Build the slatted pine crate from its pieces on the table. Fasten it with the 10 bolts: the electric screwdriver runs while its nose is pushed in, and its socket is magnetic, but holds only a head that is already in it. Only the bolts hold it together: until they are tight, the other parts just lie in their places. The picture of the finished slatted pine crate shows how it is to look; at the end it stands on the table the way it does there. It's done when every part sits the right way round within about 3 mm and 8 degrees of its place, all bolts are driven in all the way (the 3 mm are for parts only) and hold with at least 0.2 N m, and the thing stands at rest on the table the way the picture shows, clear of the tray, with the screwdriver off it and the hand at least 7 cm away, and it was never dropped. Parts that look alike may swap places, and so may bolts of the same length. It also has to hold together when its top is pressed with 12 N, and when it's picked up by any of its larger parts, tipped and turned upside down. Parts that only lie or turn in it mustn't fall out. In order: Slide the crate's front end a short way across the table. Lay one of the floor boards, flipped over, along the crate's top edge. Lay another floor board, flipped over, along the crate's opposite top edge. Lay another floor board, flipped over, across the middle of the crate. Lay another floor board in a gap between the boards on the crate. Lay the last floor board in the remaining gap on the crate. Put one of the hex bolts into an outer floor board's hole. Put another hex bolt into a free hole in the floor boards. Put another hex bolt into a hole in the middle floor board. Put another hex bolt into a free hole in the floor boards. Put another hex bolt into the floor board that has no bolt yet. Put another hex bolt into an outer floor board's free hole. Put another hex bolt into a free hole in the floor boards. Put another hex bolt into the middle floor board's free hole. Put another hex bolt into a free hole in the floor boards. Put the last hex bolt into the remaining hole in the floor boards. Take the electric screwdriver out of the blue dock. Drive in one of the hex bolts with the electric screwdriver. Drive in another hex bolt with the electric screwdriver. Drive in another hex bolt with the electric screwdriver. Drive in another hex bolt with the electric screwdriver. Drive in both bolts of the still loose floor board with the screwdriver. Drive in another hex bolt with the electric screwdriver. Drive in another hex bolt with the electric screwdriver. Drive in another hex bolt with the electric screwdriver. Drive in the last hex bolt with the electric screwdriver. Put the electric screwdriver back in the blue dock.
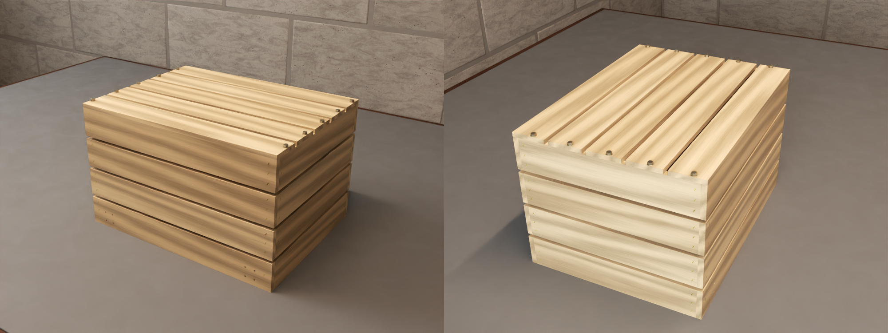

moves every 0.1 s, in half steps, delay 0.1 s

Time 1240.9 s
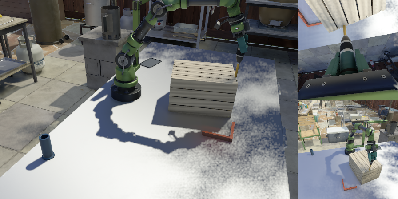C531 R611602540541590487534498594038e514564567

hold
R502518500
hold
hold
R500518500
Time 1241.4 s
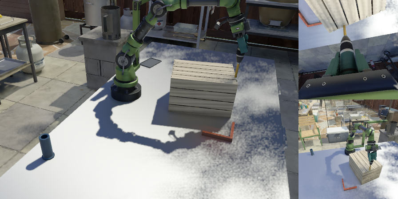C531 R612602540541590487534498594038e514564567

hold
hold
hold
R502520500
hold
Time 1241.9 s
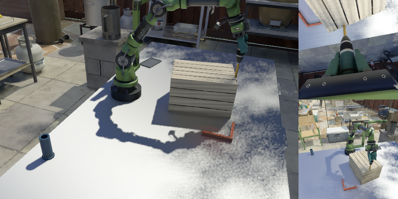C531 R611602540541590487534498594038e514564567

hold
hold
hold
hold
hold
hold
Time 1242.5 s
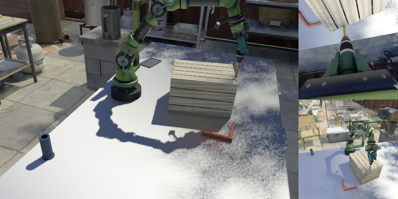C531 R611602540541590487534498594038e514564567

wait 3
R500516500
R502506500
R502496500
R500488500
R500482500
R498474500
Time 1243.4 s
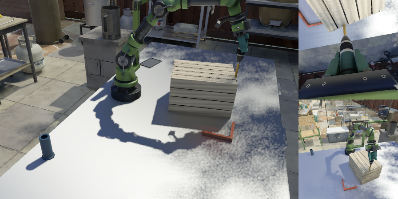C531 R611600540539591488534498594038e516565566

R500472496
R499480488
R495494478
R492496466
R490496459
